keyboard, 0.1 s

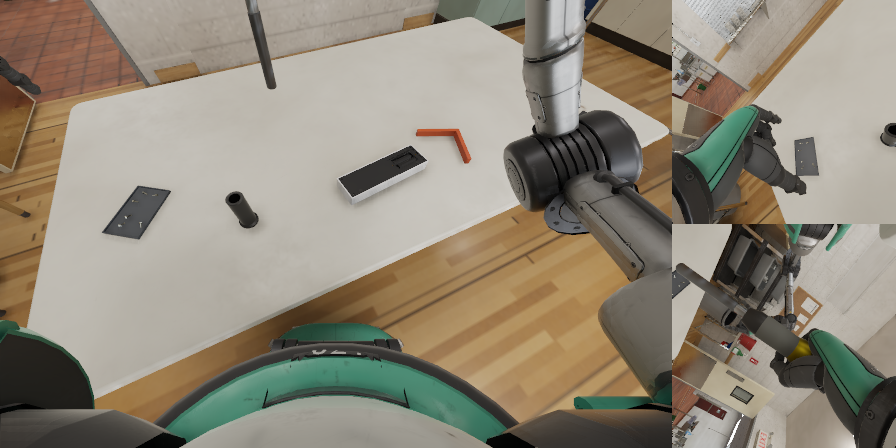R -126 -16 305, -82 11 56, -56 7 -83, 0, tips 36 62 103, 20 35 71, 5 34 70, -9 31 66, -22 30 63. L -415 176 261, 0 100 0, 19 0 -98, 72, tips 15 12 123, 16 -105 124, 6 -44 75, -10 -40 66, -21 -39 60. Base. Head 0 52. Camera 493, 0 87 49, 100 0 0

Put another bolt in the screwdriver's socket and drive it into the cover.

-
